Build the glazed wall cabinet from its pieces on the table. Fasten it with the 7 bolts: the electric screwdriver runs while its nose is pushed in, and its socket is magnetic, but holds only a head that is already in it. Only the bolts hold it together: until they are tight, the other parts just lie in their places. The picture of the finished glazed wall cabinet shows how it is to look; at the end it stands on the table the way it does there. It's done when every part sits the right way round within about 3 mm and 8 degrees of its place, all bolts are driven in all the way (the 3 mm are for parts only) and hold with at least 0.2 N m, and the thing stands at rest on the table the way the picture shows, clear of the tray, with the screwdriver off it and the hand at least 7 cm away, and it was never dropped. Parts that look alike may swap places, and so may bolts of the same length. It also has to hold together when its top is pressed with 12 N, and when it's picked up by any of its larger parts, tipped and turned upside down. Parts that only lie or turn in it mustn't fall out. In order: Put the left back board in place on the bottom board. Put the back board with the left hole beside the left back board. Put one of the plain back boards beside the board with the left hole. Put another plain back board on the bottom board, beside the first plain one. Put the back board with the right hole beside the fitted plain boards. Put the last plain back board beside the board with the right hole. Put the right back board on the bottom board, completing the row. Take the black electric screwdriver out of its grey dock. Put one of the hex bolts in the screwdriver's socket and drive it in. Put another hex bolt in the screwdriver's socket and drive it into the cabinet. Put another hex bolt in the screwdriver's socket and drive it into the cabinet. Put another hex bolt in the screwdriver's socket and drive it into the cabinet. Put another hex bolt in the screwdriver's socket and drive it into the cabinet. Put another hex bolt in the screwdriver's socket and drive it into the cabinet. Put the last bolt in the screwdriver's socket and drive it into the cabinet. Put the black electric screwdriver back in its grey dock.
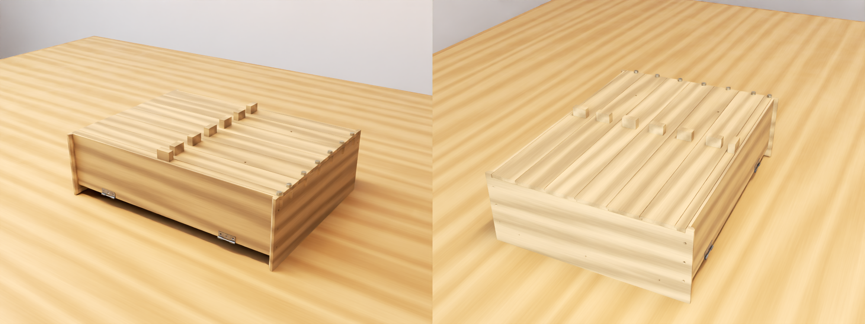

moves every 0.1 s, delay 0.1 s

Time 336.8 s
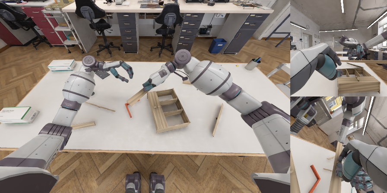C554 R502619346444582512434465434000t524545633i527568636m509556579e630601287 L469618367565565460424551459017t522461653i530423654m506423654e382629277

R516513496498520494500 L469519484491489515500
R516514496498519494500 L470519483491489514500
R515514496498519495500e524487478 L470519482491489515500
R515515496497519495500 L470519481491489515500
R514513497497520495500 L469518481491489515500
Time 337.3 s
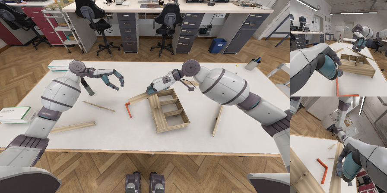C554 R510626345459588525413470462000t524545633i527568636m509556579e642596275 L453628359554574461425523438017t522461653i530423654m506423654e364622262

R513512498496520497500 L469518481491489514500
R511510498496520498500 L468519481491489515500
R510510498495519500500 L469520481491489515500e470472476
R508509499495519501500 L469520482491488515500
R509509499495520501500 L469520482491489515500
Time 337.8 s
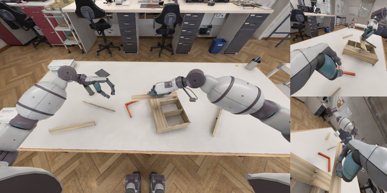C554 R517631344472591529404472496000t524545633i527568636m509556579e649593266 L437638350543580459437494423017t522461653i530423654m506423654e349609250

R508508499496520501500 L470520482490489515500
R509508498496520501500 L470519483490489515500
R508508499495519501500 L470519484491489515500
R509507499495520501500 L470519483491489515500
R508508499495520501500 L470520483491489515500
